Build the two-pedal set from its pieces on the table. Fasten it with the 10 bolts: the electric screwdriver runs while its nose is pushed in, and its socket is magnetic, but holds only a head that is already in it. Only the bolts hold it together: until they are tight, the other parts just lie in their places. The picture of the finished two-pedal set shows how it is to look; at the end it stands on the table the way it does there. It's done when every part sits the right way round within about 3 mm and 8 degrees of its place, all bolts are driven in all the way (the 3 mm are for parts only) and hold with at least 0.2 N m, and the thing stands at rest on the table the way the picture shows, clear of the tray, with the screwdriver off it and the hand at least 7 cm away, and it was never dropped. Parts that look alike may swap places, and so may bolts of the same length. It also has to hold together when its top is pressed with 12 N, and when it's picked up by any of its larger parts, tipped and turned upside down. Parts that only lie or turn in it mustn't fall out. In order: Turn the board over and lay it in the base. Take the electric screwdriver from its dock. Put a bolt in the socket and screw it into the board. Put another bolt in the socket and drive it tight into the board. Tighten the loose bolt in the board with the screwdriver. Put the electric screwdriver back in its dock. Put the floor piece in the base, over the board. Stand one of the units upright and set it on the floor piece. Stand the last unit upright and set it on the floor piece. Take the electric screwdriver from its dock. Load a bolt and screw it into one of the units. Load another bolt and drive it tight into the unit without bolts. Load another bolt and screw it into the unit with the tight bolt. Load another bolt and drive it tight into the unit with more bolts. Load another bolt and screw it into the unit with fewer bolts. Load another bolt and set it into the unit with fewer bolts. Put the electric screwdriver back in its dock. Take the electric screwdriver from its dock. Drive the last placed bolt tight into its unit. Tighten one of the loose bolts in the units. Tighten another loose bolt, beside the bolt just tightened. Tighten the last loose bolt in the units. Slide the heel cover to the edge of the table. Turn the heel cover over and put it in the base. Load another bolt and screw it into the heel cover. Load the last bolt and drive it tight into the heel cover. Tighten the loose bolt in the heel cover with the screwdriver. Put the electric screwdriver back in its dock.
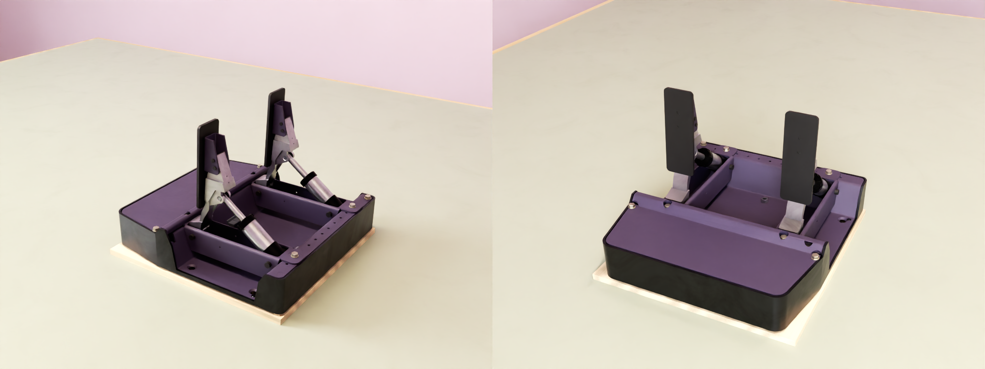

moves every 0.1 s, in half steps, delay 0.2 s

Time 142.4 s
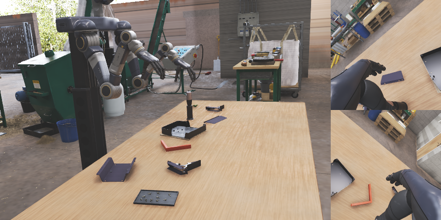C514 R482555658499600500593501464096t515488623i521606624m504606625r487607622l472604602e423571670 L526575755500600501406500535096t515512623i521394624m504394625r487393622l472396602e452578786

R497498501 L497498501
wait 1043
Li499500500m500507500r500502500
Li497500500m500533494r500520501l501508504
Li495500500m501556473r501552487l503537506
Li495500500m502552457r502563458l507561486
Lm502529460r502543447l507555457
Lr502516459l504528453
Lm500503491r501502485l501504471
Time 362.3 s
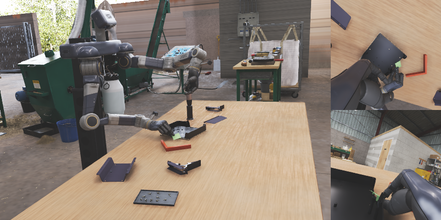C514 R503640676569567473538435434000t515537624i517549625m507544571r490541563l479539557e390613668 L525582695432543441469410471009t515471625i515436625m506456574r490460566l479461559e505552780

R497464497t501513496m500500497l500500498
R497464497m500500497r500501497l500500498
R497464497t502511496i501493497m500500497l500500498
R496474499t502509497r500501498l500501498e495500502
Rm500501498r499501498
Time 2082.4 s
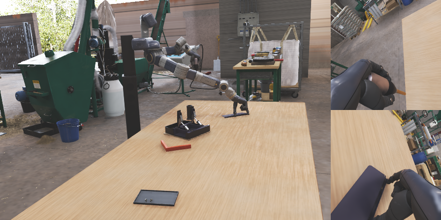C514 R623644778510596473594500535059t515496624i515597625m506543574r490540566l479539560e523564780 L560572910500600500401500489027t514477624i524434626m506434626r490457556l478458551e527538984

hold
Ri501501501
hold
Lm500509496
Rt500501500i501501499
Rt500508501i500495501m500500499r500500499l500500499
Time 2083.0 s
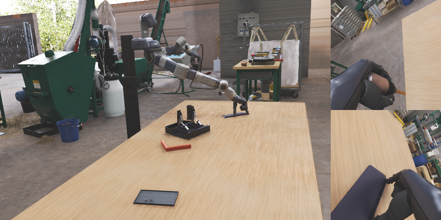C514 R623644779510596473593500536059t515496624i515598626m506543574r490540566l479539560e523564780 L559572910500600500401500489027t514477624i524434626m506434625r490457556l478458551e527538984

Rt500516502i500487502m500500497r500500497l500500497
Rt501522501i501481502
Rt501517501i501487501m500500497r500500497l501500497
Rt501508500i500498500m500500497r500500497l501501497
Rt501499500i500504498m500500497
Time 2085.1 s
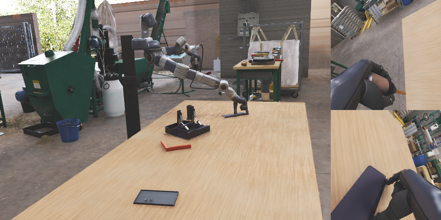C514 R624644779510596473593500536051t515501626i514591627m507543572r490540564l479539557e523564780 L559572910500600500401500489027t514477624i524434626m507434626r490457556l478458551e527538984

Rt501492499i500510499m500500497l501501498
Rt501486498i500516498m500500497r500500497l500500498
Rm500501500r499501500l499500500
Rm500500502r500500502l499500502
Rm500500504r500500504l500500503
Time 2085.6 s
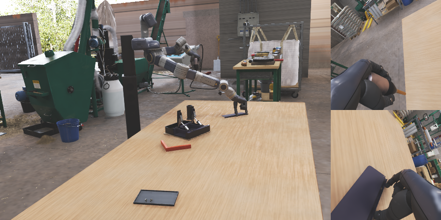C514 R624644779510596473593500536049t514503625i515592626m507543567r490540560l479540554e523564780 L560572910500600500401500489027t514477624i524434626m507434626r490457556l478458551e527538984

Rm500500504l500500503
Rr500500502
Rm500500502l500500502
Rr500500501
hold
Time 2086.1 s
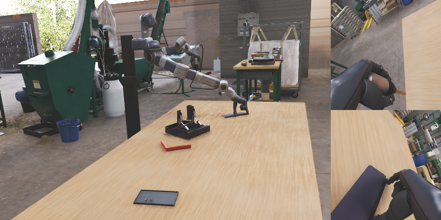C514 R623644779510596473593500536056t514498625i514596625m507544572r490541564l479540558e523564780 L559572910500600500401500489027t514477624i524434626m507434626r490457556l478458551e527538984

hold
hold
hold
hold
hold
Lt503479494
hold
hold
Lt502479494
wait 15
Lt501479494
hold
hold
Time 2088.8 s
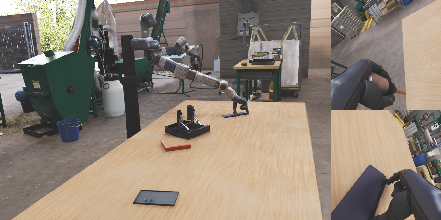C514 R623644779510596473593500536056t515498625i514596625m507544572r490541564l479539559e523564780 L559572910500600500401500489027t515477624i524434626m507434626r490457556l478458551e527538984

hold
hold
hold
hold
hold
hold
hold
hold
hold
hold
hold
hold
hold
Lt502479494
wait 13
R497498503498498499500
R496498511496492499500
R495500521494484498500
R493498533493472495500
R488498542493464495500
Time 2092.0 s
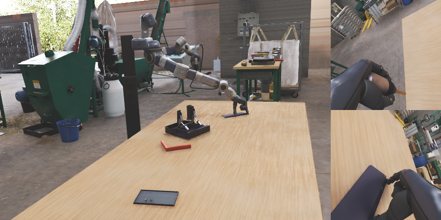C514 R623644780512595472592501540057t515498625i514596625m507544572r490541564l479539559e522564780 L560572910500600500401500489027t514477624i524434626m507434626r490457556l478458551e527538984

R485498543493460495500
R481498544493460495500
R477498543494460494500
R473498541496460494500e480520495
R470498538497458497500
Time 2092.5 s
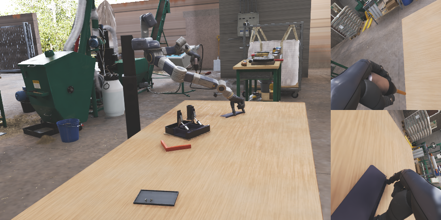C514 R621644789524593471576501565057t514497624i514596625m507544572r490541564l479539559e518569779 L560572910500600500401500489027t514477624i524434626m507434626r490457556l478458551e527538984

R468500538497458497500
R467500533499462497500
R465500528501468498500t501500500
R457500525500478500500
R452498524500488500500e470498483
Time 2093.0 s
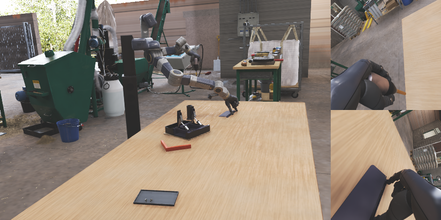C514 R614644799537591480546500589057t514497624i514596625m507544572r490541564l479539559e512575778 L560572910500600500401500489027t514477624i524434626m507434626r490457556l478458551e527538984

R450500521
R452500517
R451498519
R451498519
R453500520
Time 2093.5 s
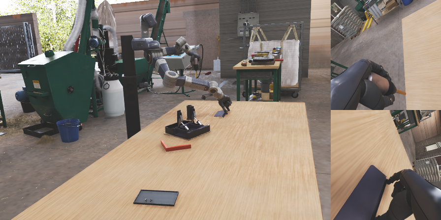C514 R601644806540590485536500593057t512497624i514597625m507544572r490541564l479539559e500576773 L559572910500600500401500489027t514477624i524434626m507434626r490457556l478458551e527538984

R450500521e469492487
R448500522
R449500520
R451500519
R453500520
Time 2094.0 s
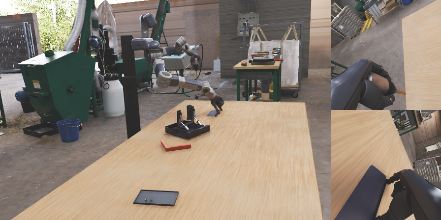C514 R589644810540590485536500593058t512497624i514597625m507544572r490541564l479539559e492574770 L560572910500600500401500489027t514477624i524434626m507434626r490457556l478458551e527538984

R454500518
R452500517e474486491
R451500519
R451500519
R449500518
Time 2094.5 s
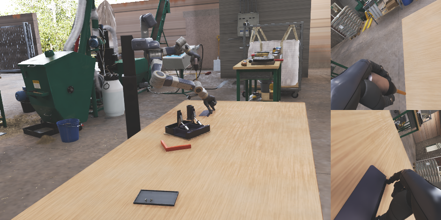C514 R577644815540590485536500593058t512497624i514597625m507544573r490541564l479539559e482573768 L560572910500600500401500489027t514477624i524434626m507434626r490457556l478458551e527538984

R450500517
R452500515
R454500516
R454500518
R454500518e480482497
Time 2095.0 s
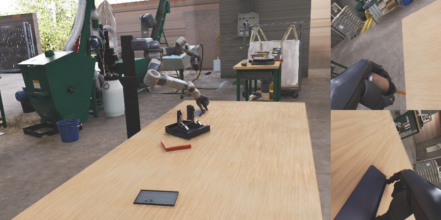C514 R564644820540590485536500593058t512497624i514597625m507544573r490541564l479539559e473571767 L559572910500600500401500489027t514477624i524434626m507434626r490457556l478458551e527538984

R461500516e490476492
R470500513e495484496
R483500507
hold
R497500501
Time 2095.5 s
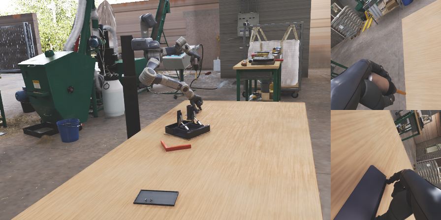C514 R553644824540590485536500593058t512497624i514597625m507544573r490541564l479539559e467567766 L559572910500600500401500489027t514477624i524434626m507434626r490457556l478458551e527538984

hold
hold
Lm499510496
hold
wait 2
Li499511497
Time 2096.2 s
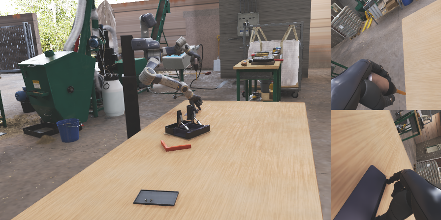C514 R553644824540591485536500593058t512497624i514597625m507544573r490541564l479539559e467567766 L559572910500600500401500489027t514477624i524434626m506435625r490457556l478458551e527538984

hold
hold
hold
hold
hold
hold
hold
hold
hold
Lm500509497
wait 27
Lt503479494
hold
Li498511496
hold
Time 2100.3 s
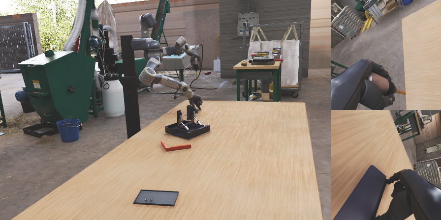C514 R553644824540591485536500593058t512497624i514597625m507544573r490541564l479539559e467567766 L560572910500600500401500489027t515477624i524434626m506435626r490457556l478458551e527538984

Lt502479494
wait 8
Lt501479494i498511497
hold
hold
Lm500509496
hold
hold
hold
hold
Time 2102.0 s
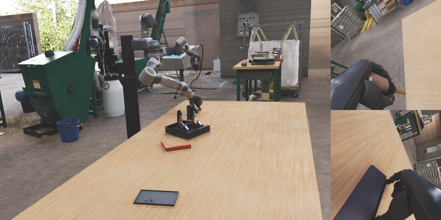C514 R553644824540591485536500593058t513497624i514597625m507544573r490541564l479539559e467567766 L560572910500600500401500489027t515477624i524434625m506434625r490457556l478458551e527538984

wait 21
R498498499e510490495
R499496496500498500500
R498486487500496500500e527450482
R495470477498496499500e522432480
R493456472t500499500i500501500m500500502r500500502l500500501
R491448471t500499500
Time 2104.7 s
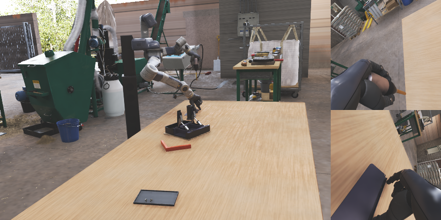C514 R553642822539591485534500594057t515497624i515597625m507544573r490541564l479539559e470561764 L560572910500600500401500489027t515477624i524434625m506434625r490457556l478458551e527538984

R490452473
R490462480
R493478489
R497490497
hold
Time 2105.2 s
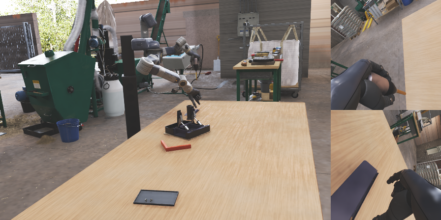C514 R551631815540590485534500594059t515496624i515598625m507544574r490540566l479539559e464550763 L559572910500600500401500489027t515477624i524434625m506434625r490457556l478458551e527538984

hold
hold
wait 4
R501500503 L499498504
R503500503 L501498504 B498500499
R506498506500498500500e518496496 L504496508 B496499498
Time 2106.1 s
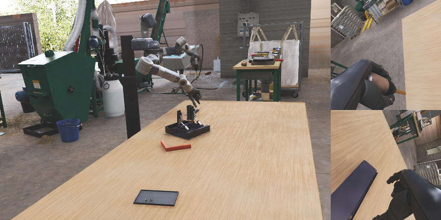C514 R551630815540591485534501594059t515496624i515598625m507544574r490540566l479539560e463549763 L560572910500600500401500489027t515477624i524434625m506434625r490457556l478458551e527538984

R509496510 L505496510500498500500 B495498497
R515498512 L506496513 B493498496
R519498513500498500500 L512496515500498500500 B492498494
R522498516 L513496517 B491498494
R524498517500496500500 L516496520500496500500 B489497493
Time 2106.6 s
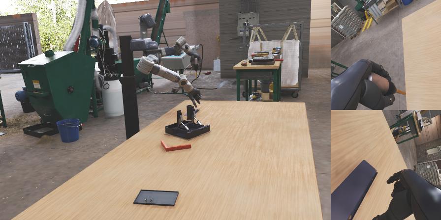C514 R551630815540591485534500594059t515496624i515598625m507544574r490540566l479539560e465549761 L559572910500600500401500489027t515477624i524434625m506434625r490457556l478458551e525539984

R527500520 L518498521 B488497493
R528498522501496498500 L516498520501496498500e488498515 B487497492
R533498522e553500499 L519496526 B486497491
R534498524500496500500 L522496527498496499500 B486496490
R536496525 L522496527498496499500 B485496490
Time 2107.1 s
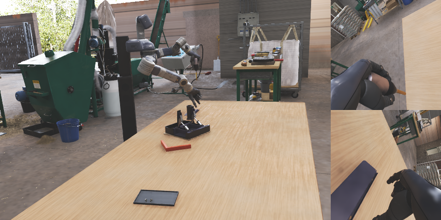C514 R551631815540591486534500594059t515496624i515598625m507544574r490541566l479539560e466550757 L559572910500600501401500489027t515477624i524434625m506434625r490457556l478458551e518539983

R538500526500496500500 L524500527500496500500 B484496491
R538498526 L524496529500496500500 B484496490
R535498527500496500500 L522496529500496500500 B485496490
R537498528501496498500 L522496527501496498500 B484496490
R537498528501496498500 L524498527501496498500 B484496490
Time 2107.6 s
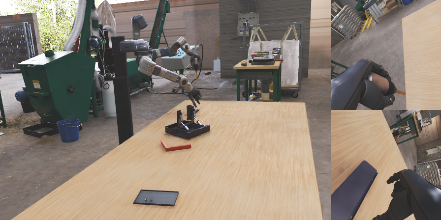C514 R551630815539591485534500594059t515496624i515598625m507544574r490540566l479539560e468551755 L559572910500600500401500489027t515477624i524434625m506434625r490457556l478458551e512540981

R536498525500496500500e549502513 L522498527500496500500 B485496490
R535498523500496500500 L521496526500496500500 B486496491
R535500523498496499500 L521498526500496500500 B486496491
R530500523 L519500524500496500500 B486497491
R529496521501496498500 L518494521 B487497492
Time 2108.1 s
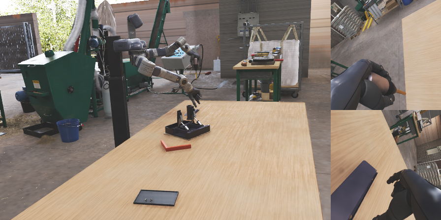C514 R551630815539591486534500594059t515496624i515598625m507544574r490540566l479539560e467552754 L559572910500600500401500489027t515477624i524434625m506434625r490457556l478458551e505540979

R525496519501496498500 L514494520499498497500 B489497493
R522498516 L513496517499496497500 B490497494
R520500515500498500500 L514498515 B491498495
R517500512 L510498514500498500500 B493498495
R511498510 L507496511 B495499496
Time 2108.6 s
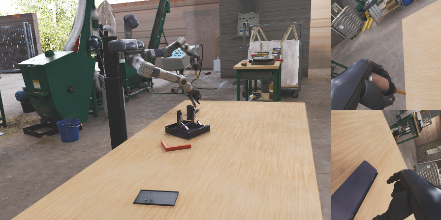C514 R550630815540591485534500594059t515496624i515598625m507544574r490541566l479539560e465554754 L559572910500600500401500488027t515477624i524434625m506434625r490457556l478458551e500541977

R508498507 L504496508 B496499497
R504498506 L502498505m500509497 B497499498
R503498503 L503498503
R506498502500498500500e511498504 L506496502 B499500500
R508498507 L506496506500498500500 B498499499
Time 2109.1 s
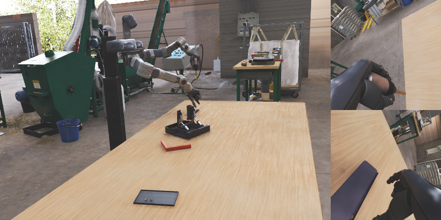C514 R550630815539591485534500594059t515496624i515598625m507544574r490541566l479539560e465555754 L559572910500600500401500489027t515477624i524434625m506434626r490457556l478458551e498542975

R509498510 L505496510 B496498498
R509498510 L502496511 B495498497
R513498513501498498500 L504496512500498500500 B494498495
R518498517 L511496518 B492497494
R523498520500496500500 L514496522500498500500 B491496494
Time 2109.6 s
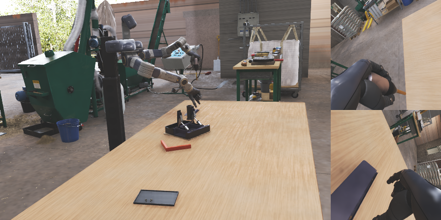C514 R551630815539591486534500594059t515496624i515598625m507544574r490541566l479539560e465555755 L559572910500600500401500489027t515477624i524434625m506434626r490457556l478458551e496542974

R524498521 L516496522500496500500e496494505 B490495493
R528498524500496500500 L517496525 B489495492
R529498525 L519496526501496498500 B487495492
R531498528501496498500 L518498527 B486494491
R534498529499496497500 L519496532500496500500 B486494490
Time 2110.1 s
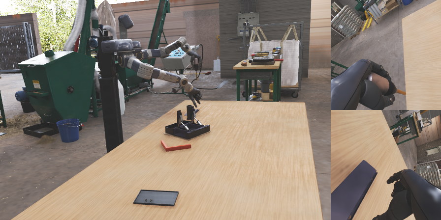C514 R551630815539591486533500594059t515496624i515598625m507544574r490541566l479539560e464557756 L560572911500600500401500489027t515477624i524434625m506434626r490457556l478458551e493542972

R534498529498496499500 L521496531500496500500 B486494490
R536498531500496500500e542504531 L523496531500496500500 B485494490
R538498532 L522498533500496500500 B485494490
R536498529501496498500 L522496533501496498500 B485494490
R534498531 L522496533501496498500 B485493490
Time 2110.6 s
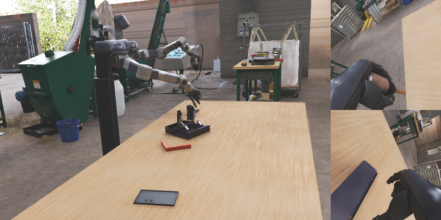C514 R551630815539591485534500594059t515496624i515598625m507544574r490541566l479539560e461559759 L560572911499600500401499489027t515477624i524434625m506434626r490457556l478458551e486543967

R534498531500496500500 L521496531500496500500e499494502 B485493490
R534496529500496500500 L520496528500496500500 B486494490
R533498528500496500500 L520496528501496498500 B486495490
R533498528499496497500 L519496530501496498500 B487495491
R529498525 L518496527500496500500 B488495492
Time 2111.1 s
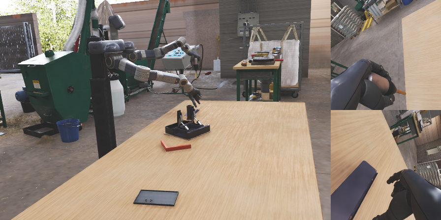C514 R551630815539591486534500594059t515496624i515598625m507544574r490541566l479539560e459562762 L559572910500600500401500489027t515477624i524434625m506434626r490457556l478458551e481542964

R524498521500498500500 L516496522 B489495492
R523498519500496500500 L515496518500498500500 B490495493
R519498517e524500529 L511496518 B491496494
R516498516 L509496516501498498500 B492497495
R513498513501498498500 L508496513 B494497495
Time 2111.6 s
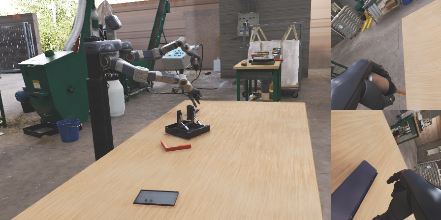C514 R551630815539591485533501594059t515496624i515598625m507544574r490541566l479539560e456564767 L559572910499600500401500489027t514477624i524434625m506434626r490457556l478458551e477543959

R509498511 L505496510500498500500 B495498497
R507500505 L502496505 B497499498
hold
hold
hold
